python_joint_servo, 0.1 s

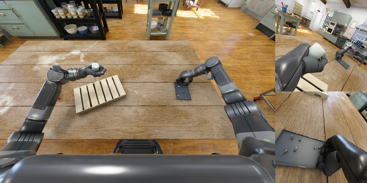R joints 50 41 -32 58 89 -86 -69, 519 -331 758, -16 7 -99, 34 94 1, 2, tips 18 34 106, 18 59 107, 6 44 74, -10 40 66, -21 39 60. L joints 20 44 -9 102 114 -58 1, 450 172 942, -21 -89 -40, -91 33 -25, 0, tips 35 -63 103, 20 -36 71, 5 -34 71, -9 -30 66, -22 -28 66. Torso joints 248. Base. Head 0 53. Camera 104 1 1322, 53 0 -85, 0 -100 0
right.servo_j([0.865, 0.716, -0.566, 1.012, 1.546, -1.506, -1.196])
right.gripper.move(0.002)
right.move_thumb(0.018, 0.034, 0.106)
right.move_index(0.018, 0.059, 0.107)
right.move_middle(0.006, 0.044, 0.074)
right.move_ring(-0.010, 0.040, 0.066)
right.move_little(-0.021, 0.039, 0.060)
left.servo_j([0.355, 0.773, -0.159, 1.786, 1.985, -1.014, 0.022])
left.gripper.move(0.000)
left.move_thumb(0.035, -0.063, 0.103)
left.move_index(0.020, -0.036, 0.071)
left.move_middle(0.005, -0.034, 0.071)
left.move_ring(-0.009, -0.030, 0.066)
left.move_little(-0.022, -0.028, 0.066)
torso.move(0.248)
base.move(0.000, 0.000, 0.000)
head.move(0.001, 0.931)

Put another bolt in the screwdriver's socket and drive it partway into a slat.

right.servo_j([0.864, 0.712, -0.570, 1.005, 1.541, -1.503, -1.198])
right.gripper.move(0.000)
right.move_thumb(0.019, 0.040, 0.104)
right.move_index(0.019, 0.054, 0.105)
right.move_middle(0.006, 0.044, 0.071)
right.move_ring(-0.010, 0.040, 0.063)
right.move_little(-0.020, 0.039, 0.057)
left.servo_j([0.359, 0.777, -0.161, 1.789, 1.980, -1.013, 0.025])
left.move_thumb(0.034, -0.065, 0.102)
left.move_index(0.022, -0.045, 0.055)
left.move_middle(0.006, -0.045, 0.055)
left.move_ring(-0.011, -0.044, 0.054)
left.move_little(-0.022, -0.040, 0.047)
